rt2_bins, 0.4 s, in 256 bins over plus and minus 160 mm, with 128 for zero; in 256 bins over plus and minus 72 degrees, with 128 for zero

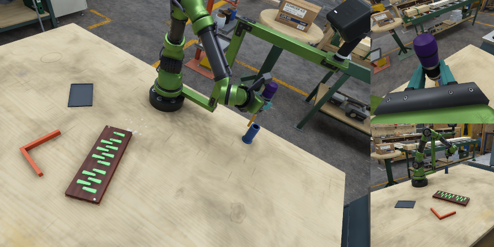R 4 392 1010, -81 43 -41, 46 89 2, 37. Camera 654 378 1460, -62 -24 -74, -53 83 18

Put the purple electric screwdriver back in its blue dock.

0 98 149 120 127 130 136 255
